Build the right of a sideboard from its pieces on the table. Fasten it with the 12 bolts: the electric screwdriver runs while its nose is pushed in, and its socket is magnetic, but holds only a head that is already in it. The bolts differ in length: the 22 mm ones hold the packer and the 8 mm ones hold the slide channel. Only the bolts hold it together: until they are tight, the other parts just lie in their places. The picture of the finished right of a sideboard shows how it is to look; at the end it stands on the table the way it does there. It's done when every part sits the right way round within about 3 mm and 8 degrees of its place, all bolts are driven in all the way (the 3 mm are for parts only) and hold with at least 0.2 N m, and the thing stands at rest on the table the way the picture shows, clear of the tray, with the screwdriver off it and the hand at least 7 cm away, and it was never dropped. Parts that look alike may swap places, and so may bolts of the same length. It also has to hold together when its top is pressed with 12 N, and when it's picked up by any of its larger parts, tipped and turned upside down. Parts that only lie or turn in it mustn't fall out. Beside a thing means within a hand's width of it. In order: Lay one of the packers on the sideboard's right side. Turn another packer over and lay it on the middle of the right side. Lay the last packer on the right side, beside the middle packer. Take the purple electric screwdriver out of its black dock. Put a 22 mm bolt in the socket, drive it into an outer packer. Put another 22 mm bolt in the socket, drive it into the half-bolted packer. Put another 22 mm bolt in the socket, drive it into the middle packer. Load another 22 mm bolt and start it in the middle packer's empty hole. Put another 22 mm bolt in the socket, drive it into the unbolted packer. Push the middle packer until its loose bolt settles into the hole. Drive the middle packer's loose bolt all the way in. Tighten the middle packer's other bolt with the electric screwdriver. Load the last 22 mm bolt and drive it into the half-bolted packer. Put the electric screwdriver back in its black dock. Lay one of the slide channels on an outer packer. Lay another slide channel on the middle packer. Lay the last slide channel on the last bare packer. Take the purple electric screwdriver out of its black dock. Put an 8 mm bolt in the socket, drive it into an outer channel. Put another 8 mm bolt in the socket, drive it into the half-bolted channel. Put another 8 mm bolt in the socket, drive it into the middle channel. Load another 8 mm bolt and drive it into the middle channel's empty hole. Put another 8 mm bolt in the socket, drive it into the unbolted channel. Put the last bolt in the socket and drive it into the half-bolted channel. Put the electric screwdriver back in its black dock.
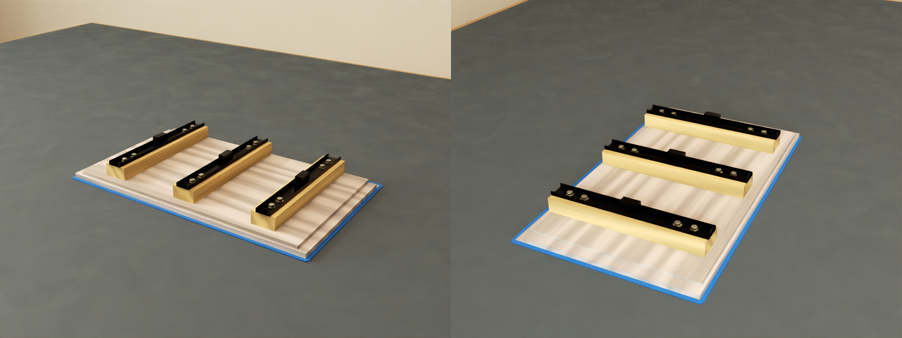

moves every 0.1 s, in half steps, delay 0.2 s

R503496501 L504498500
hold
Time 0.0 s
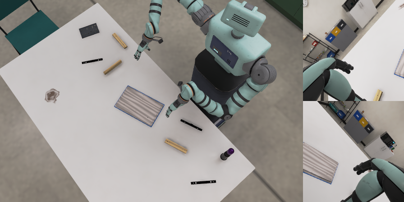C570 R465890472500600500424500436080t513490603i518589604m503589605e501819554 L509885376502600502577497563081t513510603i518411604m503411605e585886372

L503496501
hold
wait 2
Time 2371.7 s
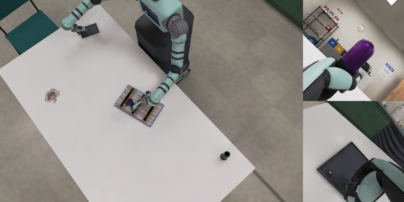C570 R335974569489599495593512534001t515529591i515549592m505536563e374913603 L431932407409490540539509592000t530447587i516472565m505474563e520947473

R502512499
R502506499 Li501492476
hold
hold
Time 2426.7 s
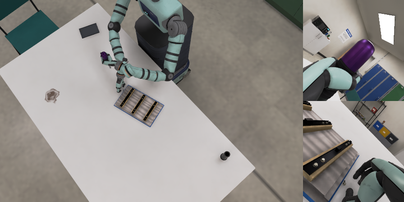C570 R420974447509599492449498414014t514520590i514558592m505537562e412913541 L401877470459480589590504542000t530447587i516472565m505474563e503927455

R503508501498502501500
R499506503e511494491
R498500501
R497496499
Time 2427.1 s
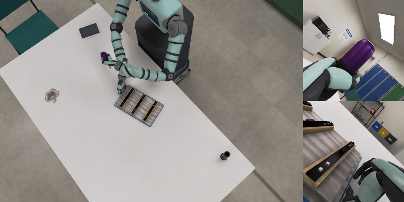C570 R422977445508599491447497415014t514520590i514558592m505537562e416911539 L402877470459480589590504542000t530447587i516472565m505474563e503927455

R497496499e511490491
R496496500
R495494503
R495494503
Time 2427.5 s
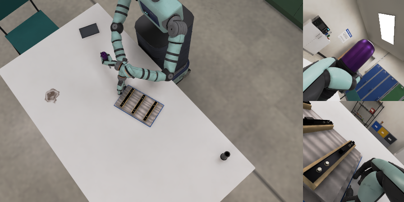C570 R421977444508599491447496415014t514520590i514558592m505537562e417909538 L401877470459480589590504542000t530447587i516472565m505474563e503927455

R493496504
R493496504
R494496501
R494496501
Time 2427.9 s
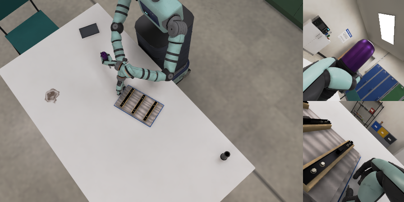C570 R419977444508599491447496415014t514520590i514558592m505537562e417909538 L401877470459480589590504542000t530447587i516472565m505474563e503927455

R495496503
R495496503
R495496503
R498494504
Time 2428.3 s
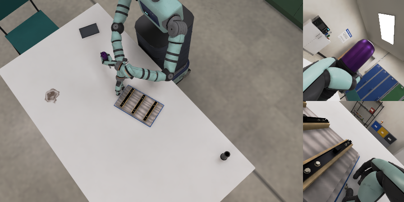C570 R418977443509599491447496415014t514520590i514558592m505537562e418909537 L402877470459480589590504542000t530447587i516472565m505474563e503927455

R500490504
R502484508
R502478508
R493474504e487484498
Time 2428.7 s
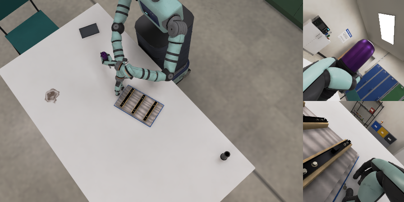C570 R417976443508599491447496415014t514520590i514558592m505537562e417909538 L402877470459480589590504542000t530447587i516472565m505474563e503927455

R483470498 Lm500486484
R481474495
R484480495
R493488499
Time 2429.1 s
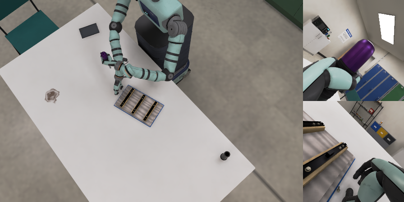C570 R415972442508599490447496415014t514520590i514558592m505537562e415906537 L401877470459480589590504542000t530447587i516472565m505474563e503927455

hold
R501494506
hold
hold
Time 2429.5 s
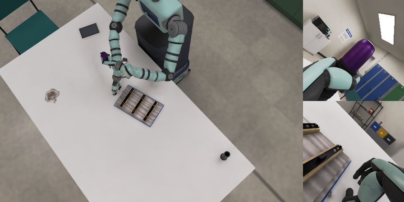C570 R413970441508599491447496415014t514520590i514558592m505537562e415905537 L402877470459480589590504542000t530447587i516472565m505474563e503927455

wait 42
Lm500487483
hold
hold
hold
hold
hold
hold
hold
hold
hold
hold
hold
hold
hold
hold
hold
hold
hold
hold
hold
hold
hold
hold
hold
R503494505501504502500t500496500i500504499
R509492508503512505500
R513490511503520510500t500496500i500504499 Lm500486484
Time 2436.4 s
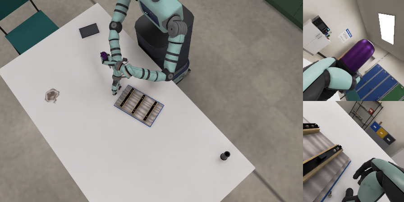C570 R413970441508599491446497416015t514520590i514559592m505537562e416905536 L401877470459480589590504542000t530447587i516472565m505474563e503927455

R515490510504524511500t499494500i499506500
R517490509504524511500
R515490510504522511500t499493502i499507502
R512490509505518509500t500495502 Lt499489493
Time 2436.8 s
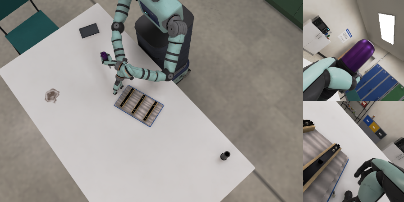C570 R416969442499600493433494426025t513513590i513566591m505537562e421904534 L402877470459480589590504542000t530447587i516472565m505474563e503927455

Ri500503501
hold
hold
Lt498489493
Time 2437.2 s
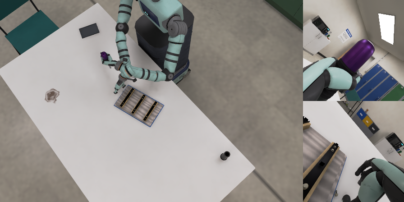C570 R417968442495600496428494431032t513508592i513570593m505537562e427904533 L402877470459480589590504542000t531447587i516472565m505474563e503927455

hold
hold
hold
hold
hold
hold
hold
Lt497489493
hold
hold
hold
hold
hold
hold
hold
hold
hold
hold
Lt498489493
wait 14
Lm501487483
hold
hold
hold
hold
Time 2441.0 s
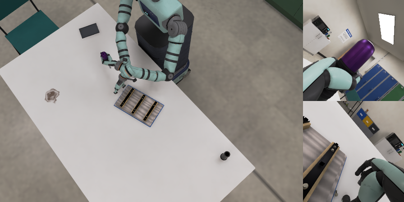C570 R417968442495600496428494431032t513508592i513570593m505537562e427904533 L401877470459480589590504542000t530447587i516472565m505474563e503927455

hold
hold
Lm500487483
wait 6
Lm500486484
Rt500499501i499502502
Rt501496507i499506508 Lt499489493
Rt501489511i499513511
Rt500485510i501513509
Rt499486505i501509504
Ri501505500 Lt498489493
hold
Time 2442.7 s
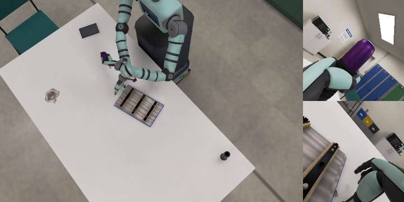C570 R417968442495600496428494431056t513493604i512587604m505537562e427904533 L401877470459480589590504542000t531447587i516472565m505474563e503927455

Lm499487484
Rt500499500
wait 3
Lt497489493
Lm500487484
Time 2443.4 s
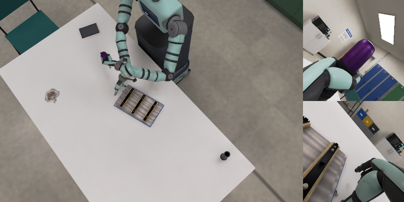C570 R417968442495600496428494431061t513489603i513589604m505537562e427904533 L401877470459480589590504542000t530447587i516472565m505474563e503927455

hold
hold
Lm501487483
Lt498489492
hold
hold
hold
hold
hold
hold
hold
hold
hold
hold
hold
Lm500486484
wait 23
Li502492476
hold
hold
hold
Li501492476
hold
hold
hold
hold
hold
Li500492476
hold
hold
hold
hold
hold
hold
hold
hold
hold
Li501492476
hold
hold
hold
Lm499487483
hold
hold
Lt499490494
Lm500487483
hold
hold
Lt498489493m501487484
hold
hold
hold
hold
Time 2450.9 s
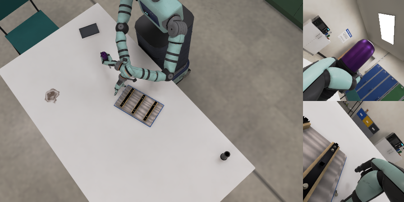C570 R417968442495600496428494431061t513489603i513589604m505537562e427904533 L401877470459480589590504542000t530447587i516472565m505474563e503927455

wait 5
Lt497489493
hold
hold
hold
hold
R501494506498500501500t500503501i500498501
R501494506494496501500t500507502i500494502m500500499
R501494506488492500500t500515503i500486503m500500497 Lt498489493
R501494506486490499500t500527503i501474503
R502496508483486498500t501527501i501474502m500500497 Lm500486484
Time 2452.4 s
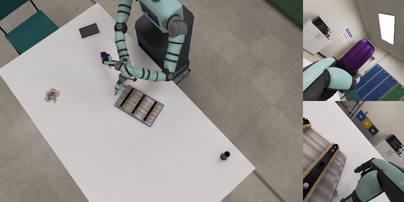C570 R417968442495599491430490429051t513496605i513583606m505537561e422904534 L402877469459480589590504542000t530447587i516472565m505474563e503927455

R504496507481486499500t502530496i502471497m500500497
R504494507479486500500t500487498i499514498m500500502e463500516
R503494505480484497500t499483498i499517498m500499503
R505496504480484497500t499500499i499499498
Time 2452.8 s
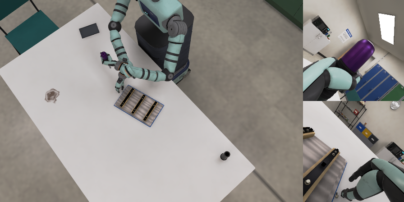C570 R418967443496597477438479425009t514524605i514555607m505537558e412905538 L401877470459480589590504542000t530447587i516472565m505474563e503927455

R503496505481486499500t500507499i500491499m500500502
R503496505481488499500t500498499i500502499
R502496503486490499500
R502496503491492500500
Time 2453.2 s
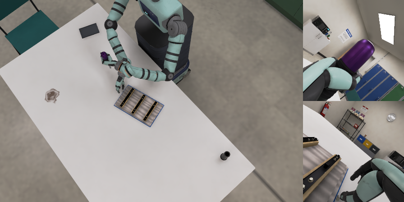C570 R419967442500593464445470422018t513518605i513560606m505536561e407906541 L401877470459480589590504542000t530447587i516472565m505474563e503927455

hold
Rt500498500
hold
hold
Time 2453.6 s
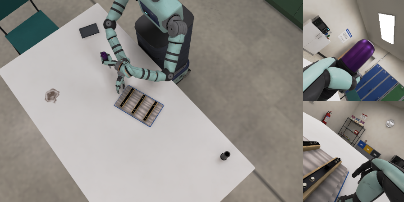C570 R419967442501591459449466421032t513508604i513570605m505536562e404907543 L401877470459480589590504542000t531447587i516472565m505474563e503927455

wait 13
Lt499489493
hold
hold
Lm499487483
Lt498489493
hold
hold
hold
Lm500486484
hold
hold
Lt497489493m501487484
hold
hold
hold
hold
hold
hold
hold
hold
hold
Lt498489492
hold
hold
hold
R500498504
R500502504
R502506503
R501508502 Lt498490494
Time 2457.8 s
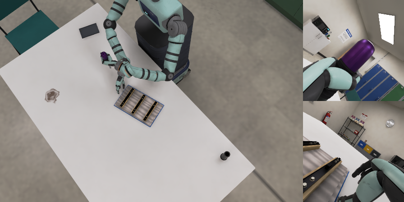C570 R419968442502591459449466421032t513508604i513570605m505536562e405908544 L401877470459480589590504542000t530447586i516472565m505474563e503927455

R499510503
R499508503
R501506502
R502504499
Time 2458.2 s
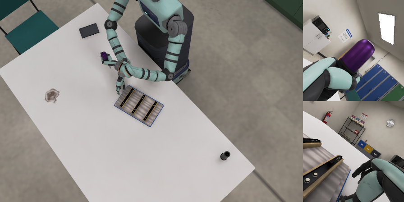C570 R419970442502591459449466421032t513508604i513570605m505536562e406910543 L402877470459480589590504542000t530447587i516472565m505474563e503927455

R500500496 Lt498489493
R497496495
R495498496
R495498496
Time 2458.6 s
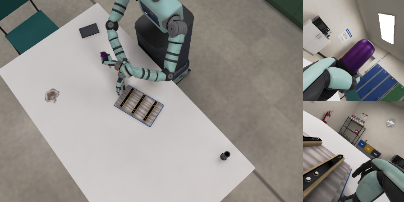C570 R419971441502591459449466421033t513508604i513570605m505536562e408910542 L402877470459480589590504542000t530447587i516472565m505474563e503927455

R494498494 Lm500487484
R494498494
R496498493
R496498493t500502500
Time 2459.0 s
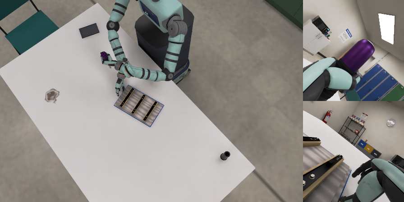C570 R418971439502591459449466421034t513507604i513570605m505536562e410910541 L402877470459480589590504542000t530447587i516472565m505474563e503927455

R494498494t500502501
R494498494
R494496494t500503501
R493498492
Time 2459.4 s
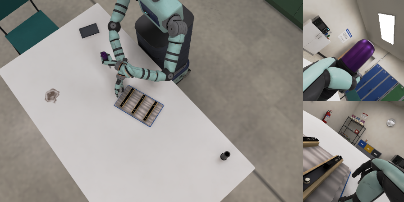C570 R417971437502591460449466421035t513506605i513570605m505536562e412909540 L402877470459480589590504542000t530447587i516472565m505474563e503927455

R495498491t500504500
R495498496
R495498496
R496496493
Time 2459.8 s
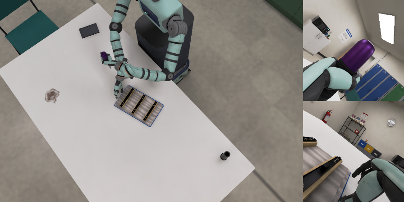C570 R415971435502591460449466421033t512508605i513570605m505536562e415909539 L402877470459480589590504542000t530447587i516472565m505474563e503927455

R496496493t500502499
R496496498
R499488503t500501499
R498478508t501499500
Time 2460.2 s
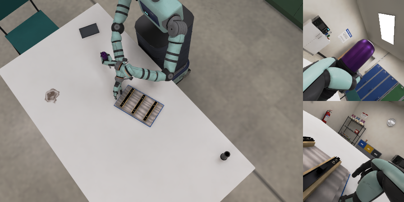C570 R414972433502591459449466421030t512510604i513570605m505536562e419910537 L401877469459480589590504542000t530447587i516472565m505474563e503927455

R494470515e464480506
R489468518t500498500
R488472516t500498500 Lm499486484
R491480512
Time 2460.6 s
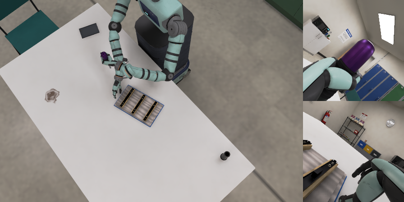C570 R413967434501591459449465421031t513510604i513570605m505536562e414907538 L402877470459480589590504542000t530447587i516472565m505474563e503927455

R495488507
hold
hold
Lm501487484
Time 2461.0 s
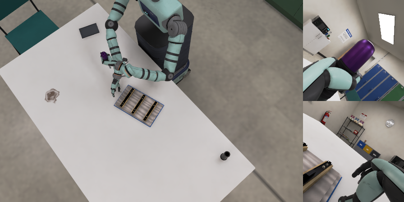C570 R411964436501591459449466421032t513508604i513570605m505536562e408904540 L402877469459480589590504542000t530447587i516472565m504474563e503927455

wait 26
Lm500487483
hold
hold
hold
hold
hold
hold
hold
hold
hold
hold
hold
hold
R498486508500498500500
R494472515500496500500
R479472540502486503500e443470525
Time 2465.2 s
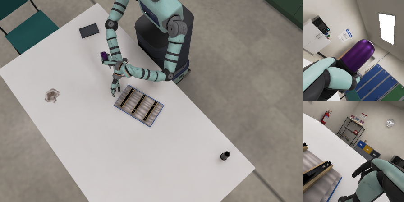C570 R411964436502591459449466421032t513508604i513570605m505536562e407904540 L402877470459480589590504542000t530447587i516472565m505474563e503927455

R456488573505472509500
R447498592507462508500
R447500597507460508500e418458570
R448500596508460509500 Lm500486484
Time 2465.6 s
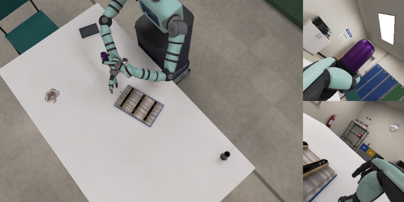C570 R405961446503592462463465414032t513508604i513570605m505536562e390897552 L402877469459480589590504542000t530447587i516472565m505474563e503927455

R448500594509460508500
R446500595509462508500
R444500596509462508500
R446500595509460508500
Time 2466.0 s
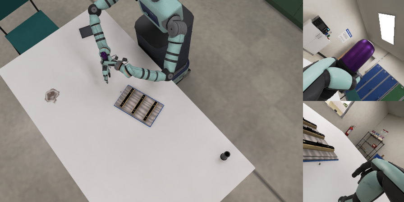C570 R393961467507594468492468405032t513508604i513570605m505536562e376888567 L401877470459480589590504542000t530447587i516472565m505474563e504927455

R448500594509460508500
R447500592509460508500
R448500591508460509500
R447500592508460509500
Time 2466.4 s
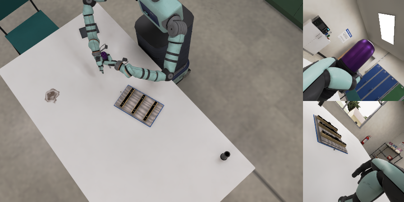C570 R381962488508597476523475406032t513508604i513570605m505536562e371880579 L401877470459480589590504542000t530447587i516472565m505474563e504927455

R446500595509460508500
R448500596510462510500
R449500593509462511500
R449498593508460509500
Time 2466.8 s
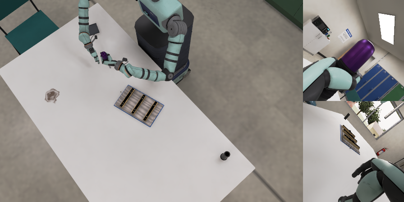C570 R369962508507598483551482416032t513508604i513570605m505536562e368876588 L401877470459480589590504542000t530447587i516472565m505474563e504927455

R450498595509460508500
R449500593510460510500
R449500593510462510500
R449498593509462511500
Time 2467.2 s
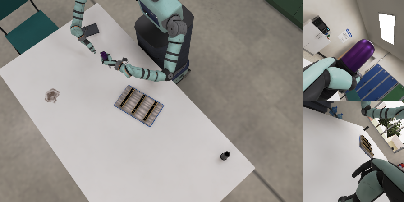C570 R357963529503599490575491434032t513508604i513570605m505536562e368875594 L401877470459480589590504542000t530447587i516472565m505474563e504927455

R448500594509460511500
R450500595509460508500
R453500596509462508500e499518510
R452500594509462511500
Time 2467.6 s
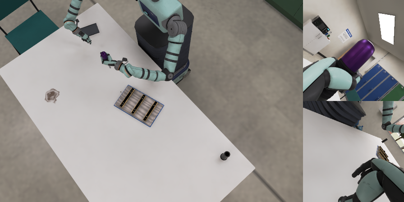C570 R345963550497600495591501459032t513508604i513570605m505536562e367876598 L401877470459480589590504542000t530447587i516472565m505474563e504927455

R450500595509460511500e499522510
R458500584508466509500
R469498563507474508500
R482494538506484506500
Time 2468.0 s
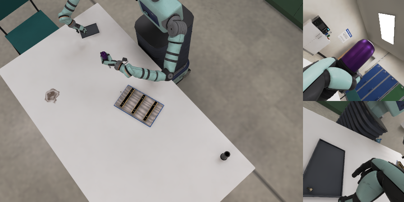C570 R334964570491600499599509487032t513508604i513570605m505536562e367879602 L401877470459480589590504542000t530447587i516472565m505474563e504927455

R493496516
hold
R503496501
hold
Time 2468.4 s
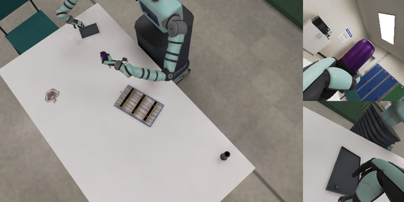C570 R330964577488599500599512496032t513508604i513570605m505536562e367879602 L401877470459480589590504542000t530447587i516472565m505474563e503927455

hold
Rt500499501i500502501
Rt500494501i500508501
Rt500487501i500514500
Rt500484499i500515498
Rt500487498
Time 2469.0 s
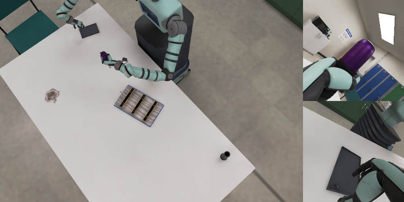C570 R330964577488599501599512496043t512502605i513579606m505536562e367879602 L401877470459480589590504542000t530447587i516472565m505474563e503927455

hold
hold
hold
hold
Rt500502501i500499501
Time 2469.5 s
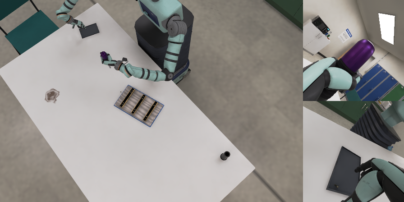C570 R330964577488599501599512496060t512489603i513588604m505536562e367879602 L401877470459480589590504542000t530447587i516472565m505474563e503927455

Rt500507501i500493501
Rt500510499i500489496
Rt500512494i500486489
Ri500488487 Lm500487483
Rt501505495i501490490
Rt497499492i501490496
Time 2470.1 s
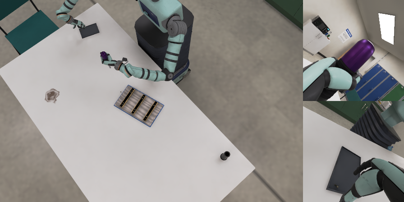C570 R330964577488599501599512496039t512502602i513573598m505536562e367879602 L401877470459480589590504542000t530447587i516472565m505474563e503927455

Ri501490499
Rt499500488i501488500
Rt500506492i501488500
Rt501510495i501495500
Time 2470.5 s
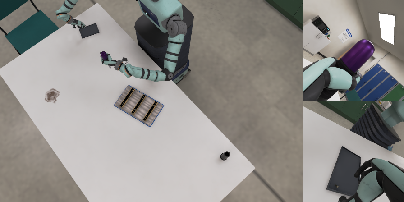C570 R330964577488599501599512496029t513507598i514562591m505536562e367879602 L401877470459480589590504542000t530447587i516472565m504474563e503927455

Rt501510497i501495500
Rt501510499
Rt501510500
Rt501510500i500499500
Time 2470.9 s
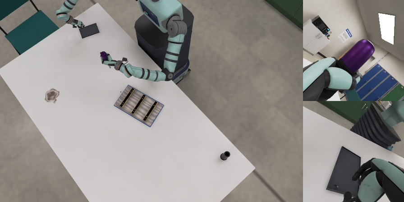C570 R330964577488599501599512496014t514517591i515552592m505536562e367879602 L401877470459480589590504542000t530447587i516472565m504474563e503927455

Rt500501499i500497498
Rt501505496i502491495m500500498
Rt501512493i503485491m500500497
Rt502515493i503486491
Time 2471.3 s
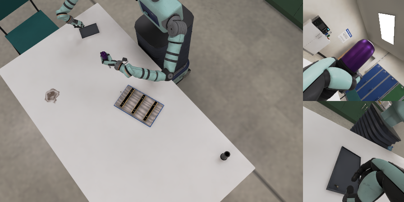C570 R330964577488599501599512496005t514525590i515549591m505536562e367879602 L401877470459480589590504542000t530447587i516472565m504474563e503927455

Rt501511496i501493497m500500497
Rt500498504i498509505m500500502
Rm500500502
Rm500501503
